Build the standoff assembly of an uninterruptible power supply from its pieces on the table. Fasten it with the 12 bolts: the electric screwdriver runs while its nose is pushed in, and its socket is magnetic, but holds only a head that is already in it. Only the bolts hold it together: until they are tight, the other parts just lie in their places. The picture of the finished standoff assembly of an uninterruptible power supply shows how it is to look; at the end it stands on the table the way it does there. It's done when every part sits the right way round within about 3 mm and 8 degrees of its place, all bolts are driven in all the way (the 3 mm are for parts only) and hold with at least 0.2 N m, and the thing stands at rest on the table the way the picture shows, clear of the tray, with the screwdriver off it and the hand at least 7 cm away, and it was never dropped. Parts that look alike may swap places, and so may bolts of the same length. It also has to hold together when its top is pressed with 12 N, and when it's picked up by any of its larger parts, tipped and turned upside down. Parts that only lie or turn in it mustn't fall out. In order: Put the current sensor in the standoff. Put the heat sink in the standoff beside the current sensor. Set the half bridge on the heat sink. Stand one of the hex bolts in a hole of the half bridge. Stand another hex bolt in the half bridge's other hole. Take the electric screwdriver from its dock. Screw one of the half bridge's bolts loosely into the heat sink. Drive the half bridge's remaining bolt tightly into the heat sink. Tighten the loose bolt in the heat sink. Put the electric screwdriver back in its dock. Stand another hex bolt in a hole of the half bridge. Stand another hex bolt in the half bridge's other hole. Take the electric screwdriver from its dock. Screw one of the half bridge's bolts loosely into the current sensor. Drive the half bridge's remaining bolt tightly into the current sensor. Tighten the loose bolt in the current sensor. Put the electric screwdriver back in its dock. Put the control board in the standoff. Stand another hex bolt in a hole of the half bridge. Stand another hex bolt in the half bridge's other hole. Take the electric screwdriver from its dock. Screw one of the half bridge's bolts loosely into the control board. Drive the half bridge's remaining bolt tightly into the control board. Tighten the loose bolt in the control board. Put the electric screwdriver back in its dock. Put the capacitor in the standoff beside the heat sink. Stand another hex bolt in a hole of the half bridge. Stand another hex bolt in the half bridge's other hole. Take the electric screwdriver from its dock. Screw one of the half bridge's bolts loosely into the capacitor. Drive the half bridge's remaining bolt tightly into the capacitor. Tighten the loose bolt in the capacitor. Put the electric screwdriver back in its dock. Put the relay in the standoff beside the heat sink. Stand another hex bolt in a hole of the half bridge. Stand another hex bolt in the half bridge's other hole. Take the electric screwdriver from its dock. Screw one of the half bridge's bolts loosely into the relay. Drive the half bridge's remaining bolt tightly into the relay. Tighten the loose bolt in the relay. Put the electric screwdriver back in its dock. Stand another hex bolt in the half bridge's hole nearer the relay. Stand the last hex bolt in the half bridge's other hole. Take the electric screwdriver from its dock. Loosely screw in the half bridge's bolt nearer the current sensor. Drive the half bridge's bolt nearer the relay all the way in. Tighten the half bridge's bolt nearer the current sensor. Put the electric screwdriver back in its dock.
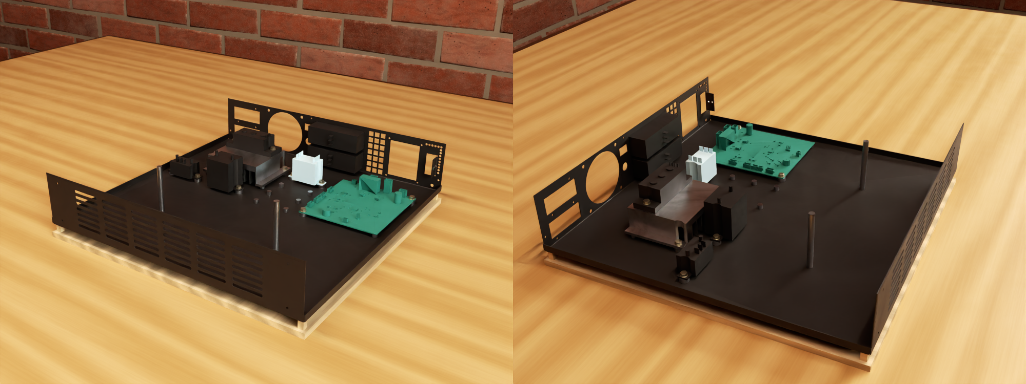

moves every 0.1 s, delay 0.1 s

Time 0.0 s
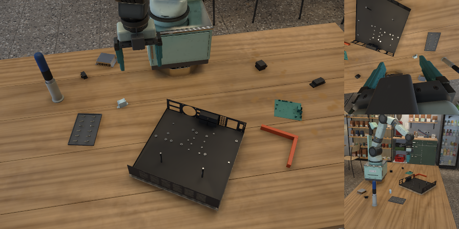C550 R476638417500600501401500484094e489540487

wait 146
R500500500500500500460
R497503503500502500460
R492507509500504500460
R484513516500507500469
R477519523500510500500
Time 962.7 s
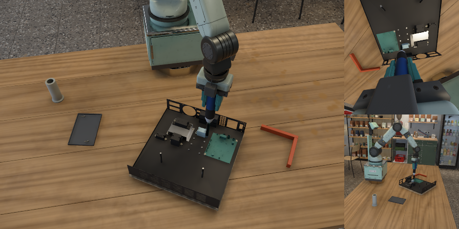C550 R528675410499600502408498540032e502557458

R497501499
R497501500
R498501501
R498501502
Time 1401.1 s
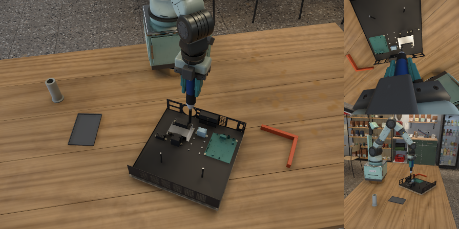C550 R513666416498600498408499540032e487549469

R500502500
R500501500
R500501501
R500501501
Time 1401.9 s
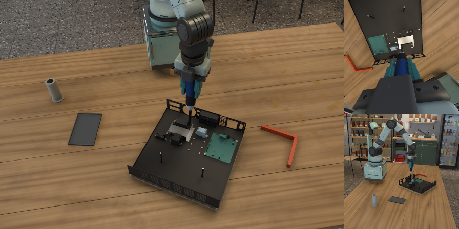C550 R512667416498600498408499540032e487549468

hold
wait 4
R501497499
R500496499
R500495500
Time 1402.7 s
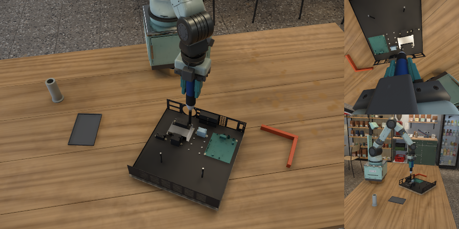C550 R513667416498600498408499540032e487549468

R500495501
R501495500
R502494499
R503492498
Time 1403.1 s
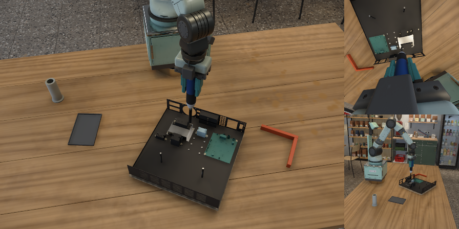C550 R513665416498600498408499540032e487549469

R503491498
R502494498
R502497496
hold
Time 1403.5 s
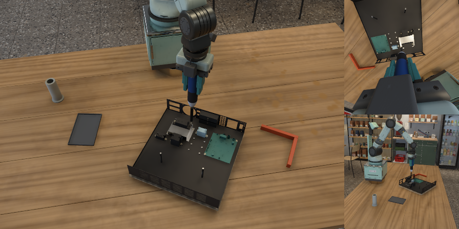C550 R514662415498600498408499540032e488548470

hold
hold
hold
hold
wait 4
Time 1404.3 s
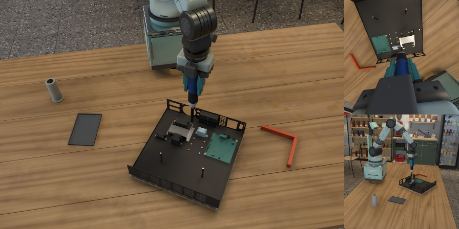C550 R514662415498600498408499540032e488548470

hold
hold
hold
hold
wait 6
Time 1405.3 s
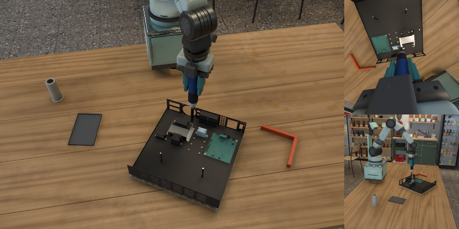C550 R514662415498600498408499540032e488548470

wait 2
R499501501
R498503502
R498504502
R498503502
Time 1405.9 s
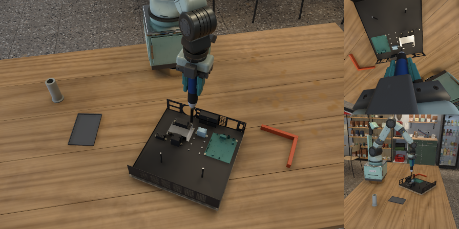C550 R514663415498600498408499540032e488548469

R499503502
R498503502
R498502501
R498501501
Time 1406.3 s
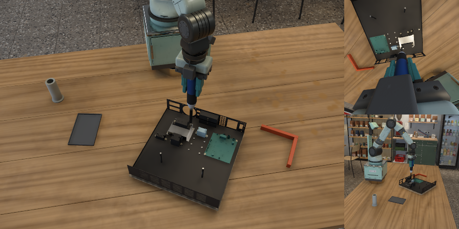C550 R513665416498600498408499540032e488549469

hold
R499500500
R500501500
R500502500
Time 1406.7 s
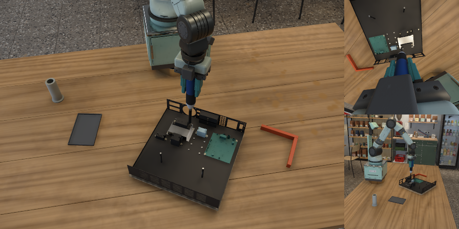C550 R512666416498600498408499540032e487549469

hold
R500501500
R500501500
R500502500
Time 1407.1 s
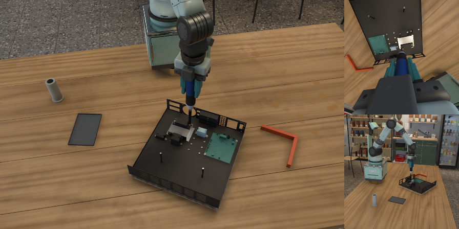C550 R512667416498600498408499540032e487549468

hold
R501501500
R501502500
R500502500
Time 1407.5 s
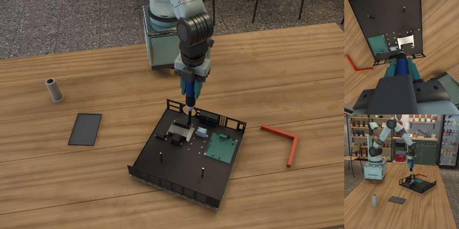C550 R512668416498600498408499540032e488550467

R500501500
R500501500
hold
hold
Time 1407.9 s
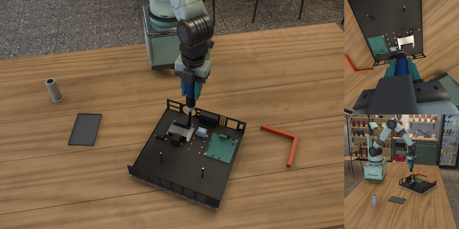C550 R513669416498600498408499540032e488550467

hold
hold
hold
R500497500
R500495500
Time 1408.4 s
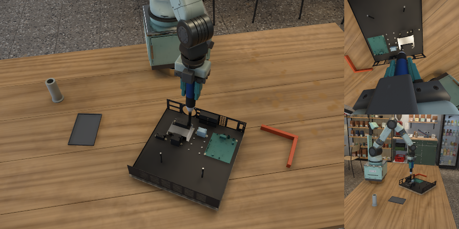C550 R512669416498600498408499540032e488550467

R500494500
R500494500
R501494500
R503493499
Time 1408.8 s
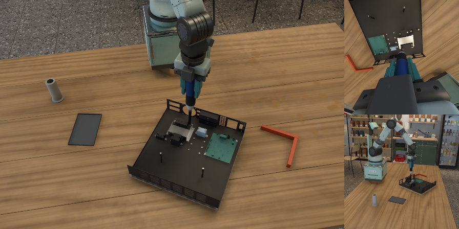C550 R512667416498600498408499540032e488549468

R504493498
R504492496
R503494497
hold
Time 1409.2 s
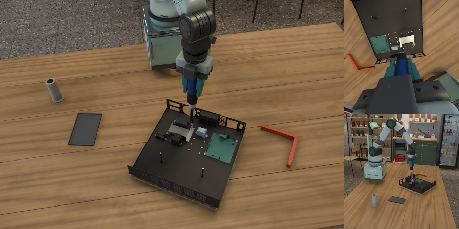C550 R514664415498600498408499540032e488549469

hold
hold
hold
hold
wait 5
